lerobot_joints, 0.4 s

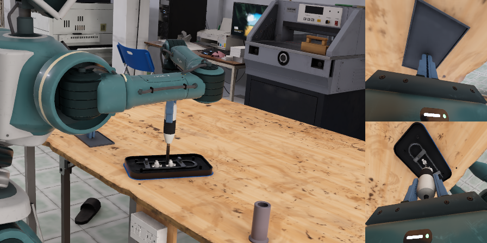R joints 92 16 -84 85 -89 97 -61, 480 -27 174, 0 1 -100, -77 -64 0, 37. L joints 40 56 -46 104 57 -101 126, 430 355 17, 0 18 -98, -100 -2 0, 2. Torso joints 321. Base. Camera -485 -1133 592, 65 71 -28, 75 -66 6
{"right_j1.pos": 91.6, "right_j2.pos": 16.4, "right_j3.pos": -84.1, "right_j4.pos": 84.9, "right_j5.pos": -89.0, "right_j6.pos": 96.6, "right_j7.pos": -61.2, "right_grip.pos": 34, "left_j1.pos": 39.8, "left_j2.pos": 56.2, "left_j3.pos": -46.0, "left_j4.pos": 103.6, "left_j5.pos": 56.8, "left_j6.pos": -101.0, "left_j7.pos": 125.9, "left_grip.pos": 2, "t1.pos": 321.2, "forward.pos": 0.0, "left.pos": 0.0, "turn_left.pos": 0.0}

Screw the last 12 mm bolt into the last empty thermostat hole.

{"right_j1.pos": 90.4, "right_j2.pos": 16.6, "right_j3.pos": -84.7, "right_j4.pos": 85.3, "right_j5.pos": -90.0, "right_j6.pos": 95.5, "right_j7.pos": -61.2, "right_grip.pos": 0, "left_j1.pos": 39.2, "left_j2.pos": 55.9, "left_j3.pos": -46.5, "left_j4.pos": 102.9, "left_j5.pos": 56.2, "left_j6.pos": -100.0, "left_j7.pos": 125.8, "left_grip.pos": 2, "t1.pos": 329.4, "forward.pos": 0.0, "left.pos": -0.2, "turn_left.pos": 0.0}
